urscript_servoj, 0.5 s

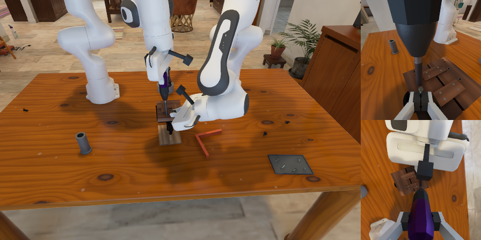R joints 20 -7 23 130 7 52 -36, 435 -5 313, 2 8 -100, 96 -27 0, 32. L joints 11 20 11 131 74 69 32, 448 32 162, -38 -84 -38, -91 42 -1, 2. Camera 1118 3 669, -78 6 -63, 7 100 1
servoj([0.3442, -0.1185, 0.3939, 2.2684, 0.1180, 0.9084, -0.6269]) # right
rq_move(153) # right
servoj([0.1906, 0.3447, 0.1877, 2.2887, 1.2841, 1.2078, 0.5503]) # left
rq_move(250) # left

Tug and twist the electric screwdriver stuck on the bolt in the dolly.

servoj([0.3452, -0.1143, 0.3925, 2.2680, 0.1283, 0.9101, -0.6348]) # right
rq_move(180) # right
servoj([0.1909, 0.3597, 0.1875, 2.2873, 1.2858, 1.2002, 0.5393]) # left
rq_move(255) # left
